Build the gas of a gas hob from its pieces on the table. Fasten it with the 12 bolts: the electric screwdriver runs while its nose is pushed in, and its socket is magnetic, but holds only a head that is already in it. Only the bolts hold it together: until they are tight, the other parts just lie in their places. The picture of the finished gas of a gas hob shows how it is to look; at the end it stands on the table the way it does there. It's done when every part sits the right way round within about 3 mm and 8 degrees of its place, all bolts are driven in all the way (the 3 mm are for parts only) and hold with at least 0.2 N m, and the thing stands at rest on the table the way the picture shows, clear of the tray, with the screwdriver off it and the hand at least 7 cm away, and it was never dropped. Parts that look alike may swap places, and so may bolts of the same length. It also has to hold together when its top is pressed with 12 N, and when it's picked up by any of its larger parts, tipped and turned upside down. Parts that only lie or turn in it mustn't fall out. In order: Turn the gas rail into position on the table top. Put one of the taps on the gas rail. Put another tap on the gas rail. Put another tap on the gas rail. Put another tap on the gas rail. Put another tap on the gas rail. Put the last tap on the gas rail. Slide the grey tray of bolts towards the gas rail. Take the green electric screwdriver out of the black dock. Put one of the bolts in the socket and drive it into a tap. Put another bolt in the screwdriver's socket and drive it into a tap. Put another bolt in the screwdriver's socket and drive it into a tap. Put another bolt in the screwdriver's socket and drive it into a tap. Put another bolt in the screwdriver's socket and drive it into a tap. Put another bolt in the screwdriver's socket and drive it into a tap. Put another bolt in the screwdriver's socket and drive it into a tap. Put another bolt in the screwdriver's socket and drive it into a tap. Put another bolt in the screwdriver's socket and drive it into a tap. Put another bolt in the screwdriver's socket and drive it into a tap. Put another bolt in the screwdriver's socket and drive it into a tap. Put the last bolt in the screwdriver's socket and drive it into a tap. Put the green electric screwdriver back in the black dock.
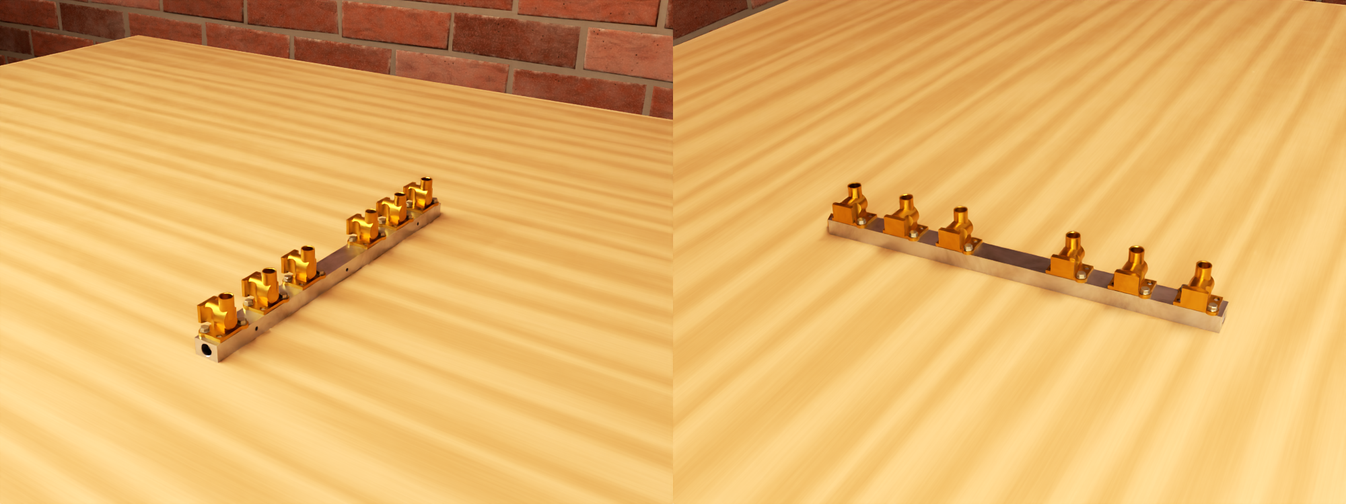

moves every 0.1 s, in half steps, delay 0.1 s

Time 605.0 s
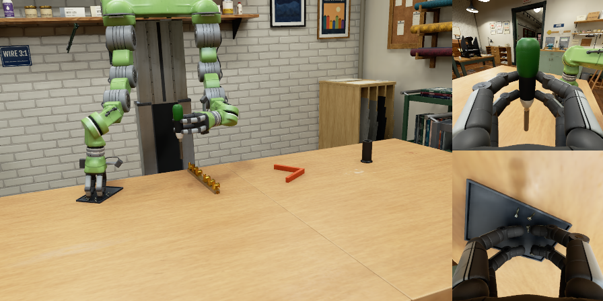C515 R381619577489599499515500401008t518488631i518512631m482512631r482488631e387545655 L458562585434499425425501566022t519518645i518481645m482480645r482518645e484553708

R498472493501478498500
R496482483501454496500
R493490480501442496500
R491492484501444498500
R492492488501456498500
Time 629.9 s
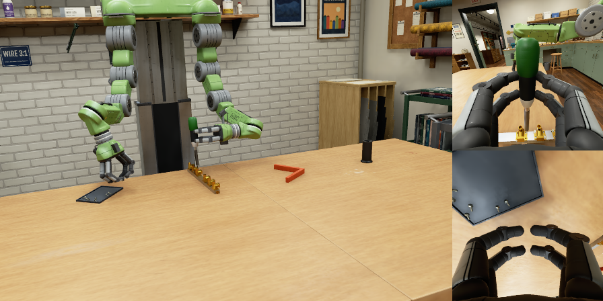C515 R404607580527596497552488585008t518487631i518512631m482512630r482488630e387550659 L467580626409499459459513590022t519518645i518481645m482481645r482519645e489557717

R480526496491458522500 Li498544473m498543472r498456471
R489538500495476513500 Li498544473m498544472r498456471
R495534502 Li498544473m498544472r498456471
R499522504 Li498544473m498544472r498456471
R499510504497500501500 Li498544473m498544472r498456471
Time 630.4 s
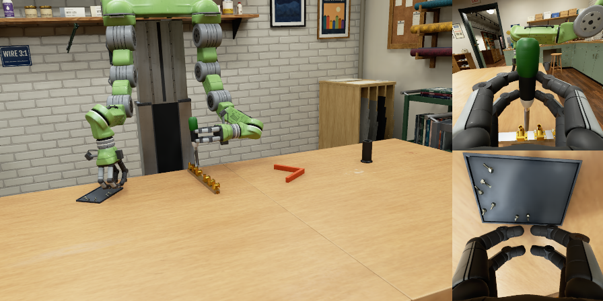C515 R399614579511599498521500598008t518487631i518512631m482512630r482488630e389551658 L467580626409499459459513590022t519518645i518481645m482481645r482519645e489557717

R500502504 Li498544473m498544472r498456471
Li498544473m498544472r498456471
Li498544473m498544472r498456471
Li498544473m498544472r498456471
Li498544473m498544472r498456471
Li498544473m498544472r498456471
Li498544473m498544472r498456471
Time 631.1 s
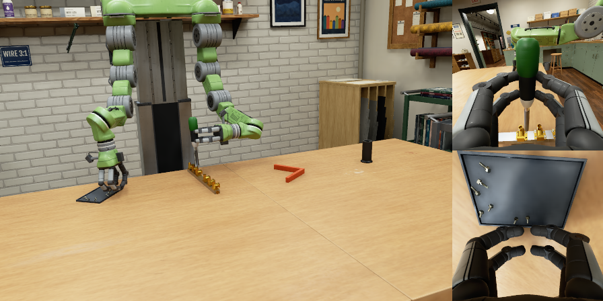C515 R399615579510599497521501598008t518487631i518512631m482512630r482488630e389552659 L467580626409499459459513590022t519518645i518481645m482481645r482519645e489557717

Li498544473m498544472r498456471
Li498544473m498544472r498456471
Li498544473m498544472r498456471
Li498544473m498544472r498456471
Li498544473m498544472r498456471
Li498544473m498544472r498456471
Li498544473m498544472r498456471
Li498544473m498544472r498456471
Li498544473m498544472r498456471
Li498544473m498544472r498456471
L502506501498500499500i498544473m498544472r498456471
L502514501i498544473m498544472r498456471
L502518501i498544473m498544472r499456471
L500514500i498544473m498544472r499456471
L500508500i498544473m499544472r499456471
Li499544473m499544472r499456471
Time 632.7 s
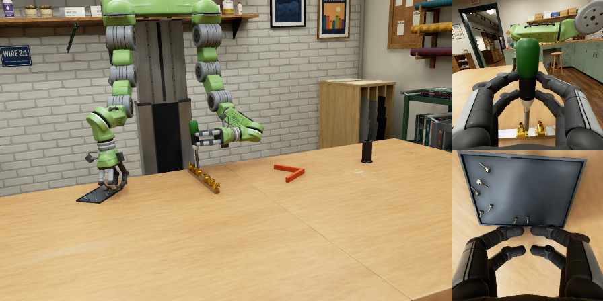C515 R399615579510599497521501598008t518487631i518512631m482512630r482488630e389552659 L467584625409498459459514590022t519518645i518481645m482481645r482519645e490557715

Li499544473m499544472r499456471
Li499544473m499544472r499456471
Li499544473m499544472r499456471
Li499544473m499544472r499456471
Li499544473m499544472r499456471
Li499544473m499544472r499456471
Li499544473m499544472r499456471
Li499544473m499544472r499456471
Li499544473m499544472r499456471
Li499544473m499544472r499456471
Li499544473m499544472r499456471
Li499544473m499544472r499456471
Li499544473m499544472r499456471
Li499544473m499544472r499456471
Li499544473m499544472r499456471
L501502503i499544473m499544472r499456471
L501508503i499544473m499544472r499456471
L500508504i499544473m499544472r499456471
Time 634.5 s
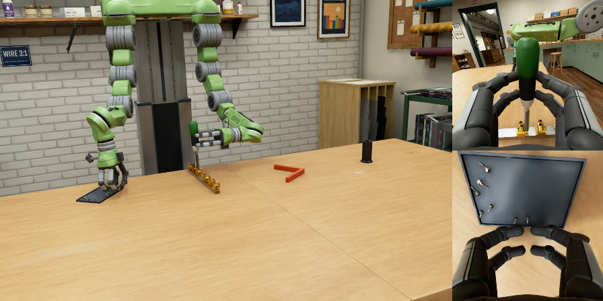C515 R399615579510599497521501598008t518487631i518512631m482512630r482488630e389552659 L468584625409499459459514590022t519518645i518481645m482481645r482519645e490557715

L500502506i499544473m499544472r499456471
L503500503i499544473m499544472r499456471
L504498500i499544473m499544472r499456471
L501498498i499544473m499544472r499456471
L496500499i499544473m499544472r499456471
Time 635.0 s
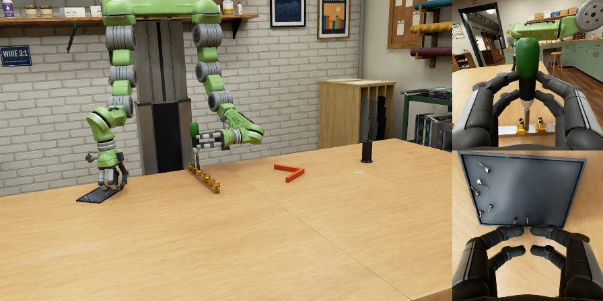C515 R399615579510599497521501598008t518487631i518512631m482512630r482488630e389552659 L468585625409498459459514590022t519518645i518480645m482481645r482519645e491557714

L497500501i499544473m499544472r499456471
L500500504498500499500i499544473m499543472r499456471
Li499544473m499544472r499456471
Li499544473m499544472r499456471
Li499544473m499544472r499456471
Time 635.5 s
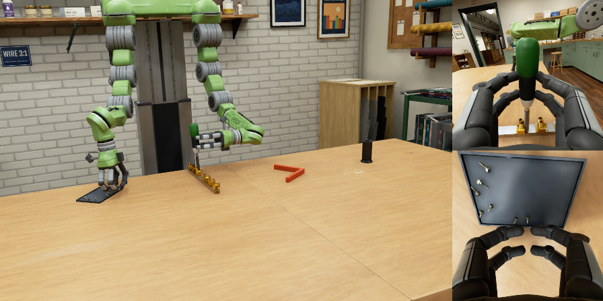C515 R399615579510599497521501598008t518487631i518512631m482512630r482488630e389552659 L468586625409498459459514590022t519518645i518480645m482481645r482519645e491557714

Li499544473m499544472r499456471
Li499544473m499544472r499456471
Li499544473m499544472r499456471
Li499544473m499544472r499456471
Li499544473m499544472r499456471
Li499544473m499544472r499456471
Li499544473m499544472r499456471
Li499544473m499544472r499456471
Li499544473m499544472r499456471
Li499544473m499544472r499456471
Li499544473m499544472r499456471
Li499544473m499544472r499456471
Li499544473m499544472r499456471
Li499544473m499544472r499456471
Li499544473m499544472r499456471
L501498496504502501500i499544473m499544472r499456471
L503500493509502504500i499544473m499544472r499456471
L506500490511500504500i499544473m499544472r499456471
L506500490511498504500i499544473m499544472r499456471
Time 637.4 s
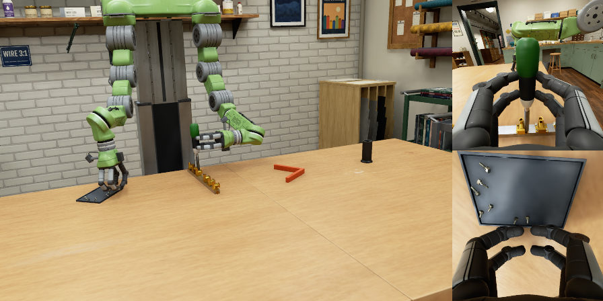C515 R399615579510599497521501598008t518487631i518512631m482512630r482488630e389552659 L468586624409499460460510591022t519518645i518481645m482481645r482518645e492557712

L506498490511500504500i499544473m499544472r499456471
L504498495507500503500i499544473m499543472r499456471
L503498499504500501500i499544473m499544472r499456471
Li499544473m499544472r499456471
Li499544473m499544472r499456471
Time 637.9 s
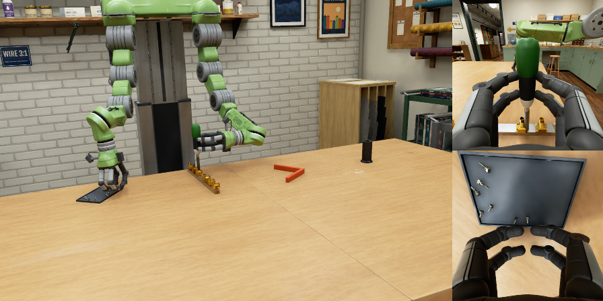C515 R399615579510599497521501598008t518487631i518512631m482512630r482488630e389552659 L469586622409499459459502591022t519518645i518481645m482481645r482519645e493556710

Li499544473m499544472r499456471
Li499544473m499544472r499456471
Lt499470484i499544473m499544472r499456471
Li499544473m499544472r499456471
L499502502i499544473m499544472r499456471
L499506502i499543473m499544472r499456471
L499510504i499544473m499544472r499456471
L500510504i499544473m499544472r499456471
L501510503i499544473m499544472r499456471
Li499544473m499544472r499456471
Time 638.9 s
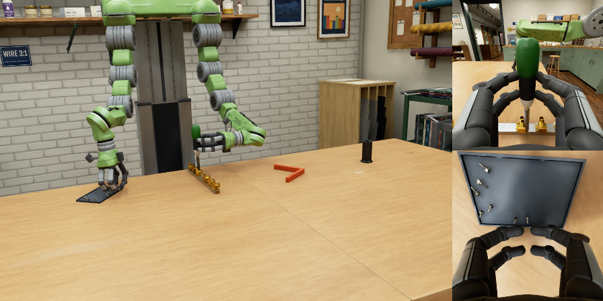C515 R399615580510599497521501598008t518487631i518512631m482512630r482488630e389552659 L469587622409499459459502591022t519518645i518481645m482481645r482519645e493556709

Li499544473m499543472
Li499544473m499543472r499456471
L499508502i499544473m499543472r499456471
L500508504i499544473m499543472r499456471
Li499544473m499543472
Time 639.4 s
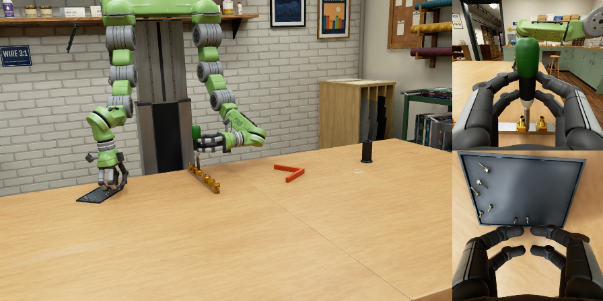C515 R399615580510599497521501598008t518487631i518512631m482512630r482488630e389552659 L469588622409498459459502591022t519518645i518480645m482481645r482519645e493556709

Li499544473m499543472
Li499544473m499543472
Li499544473m499543472
Li499544473m499543472r499456470
Li499544473m499543472r499456470
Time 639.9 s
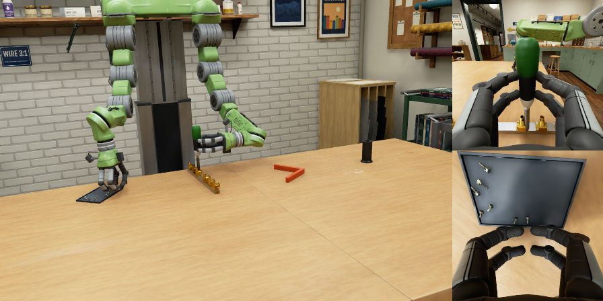C515 R399615580510599497521501598008t518487631i518512631m482512630r482488630e389552659 L470588622409498459459502591022t519518645i518481645m482481645r482519645e493556709

L499508504i499544473m499543472r499456470
Li499544473m499543472r499456470
Li499544473m499543472r499456470
L500508504i499544473m499543473r499456471
Li499544473m499543472r499456470
